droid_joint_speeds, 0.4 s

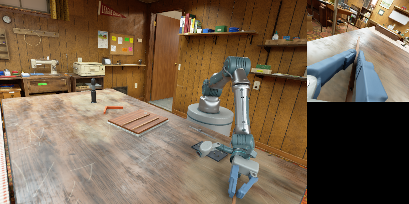R joints -44 58 90 36 -45 154, 685 495 793, 91 31 -29, 35 -93 11, 6. Torso joints 54. Base. Camera 1202 640 1213, -65 -70 -28, -74 66 7

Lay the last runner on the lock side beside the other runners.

[0.00, -0.07, 0.02, 0.03, 0.04, -0.04, 0.95, 0.000, 0.000, 0.000, 0.000]
